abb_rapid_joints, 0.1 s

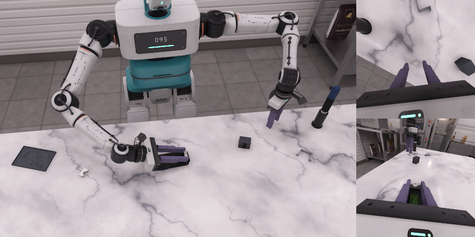R joints 56 34 -78 79 -41 47 -90, 476 38 792, -6 94 -34, 100 7 0, 34. L joints 75 87 -84 109 86 -82 61, 367 457 794, 0 0 -100, 62 -78 0, 48. Torso joints 279. Base. Camera 1164 -101 1821, -65 11 -76, 16 99 0
T_ROB_R: MoveAbsJ [55.9,33.8,-78.2,78.8,-41.2,47.1,-89.7], vmax, fine, tool0;
T_ROB_R: g_MoveTo 34.3;
T_ROB_L: MoveAbsJ [75.3,87.3,-84.2,109.2,86.3,-81.8,60.7], vmax, fine, tool0;
T_ROB_L: g_MoveTo 48.3;
Set_torso [278.9];
Set_base [0.0,0.0,0.0];

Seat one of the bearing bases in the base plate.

T_ROB_R: MoveAbsJ [55.9,33.7,-78.4,78.6,-41.4,47.1,-89.5], vmax, fine, tool0;
T_ROB_R: g_MoveTo 0.3;
Set_base [-0.2,0.0,0.0];
